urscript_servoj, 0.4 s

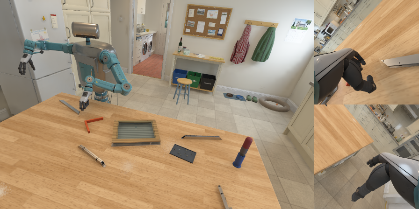R joints 93 71 -71 121 -102 68 -154, 498 -272 983, 0 -1 -100, 91 42 0, 96, tips 15 -12 123, 21 106 124, 4 106 125. L joints 21 51 -27 135 15 -98 70, 434 305 808, 1 3 -100, -89 -46 -2, 26, tips 16 -18 106, 16 -75 108, 7 -44 74. Torso joints 230. Base. Camera 1119 1269 1501, -78 -40 -48, -50 86 10
servoj([1.6308, 1.2464, -1.2345, 2.1173, -1.7813, 1.1825, -2.6794]) # right
rq_move(0) # right
set_thumb([0.015, -0.012, 0.123]) # right
set_index([0.021, 0.106, 0.124]) # right
set_middle([0.004, 0.106, 0.125]) # right
servoj([0.3635, 0.8838, -0.4707, 2.3589, 0.2576, -1.7170, 1.2265]) # left
rq_move(185) # left
set_thumb([0.016, -0.018, 0.106]) # left
set_index([0.016, -0.075, 0.108]) # left
set_middle([0.007, -0.044, 0.074]) # left
set_torso([0.230])
set_base([0.000, 0.000, 0.0000])

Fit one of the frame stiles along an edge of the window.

servoj([1.6303, 1.2470, -1.2346, 2.1171, -1.7807, 1.1813, -2.6799]) # right
servoj([0.4772, 0.7600, -0.6294, 2.3444, 0.2491, -1.6604, 1.0415]) # left
rq_move(184) # left
set_base([0.000, 0.000, 0.0001])
